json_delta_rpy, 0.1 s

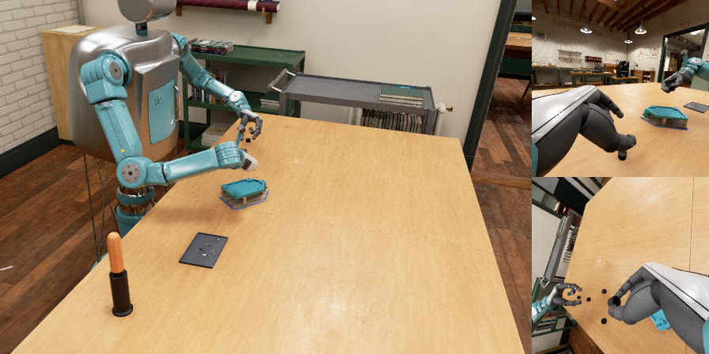R 455 -73 153, -52 84 -14, 68 32 -66, 7, tips 16 32 124, 16 63 125, 7 45 63. L 406 175 113, 4 -79 -62, -93 19 -30, 24, tips 15 -19 124, 15 -74 125, 7 -44 74. Base. Camera 869 -1420 783, -21 87 -45, 97 26 4

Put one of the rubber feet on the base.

{"right": {"position": {"x": 0.6, "y": -2.1, "z": 0.0}, "rotation": {"roll": -0.2, "pitch": -2.2, "yaw": 3.2}, "grip": 0.00}, "left": {"position": {"x": -4.6, "y": 15.9, "z": -3.7}, "rotation": {"roll": 4.0, "pitch": 0.0, "yaw": 0.0}, "grip": 0.25}}
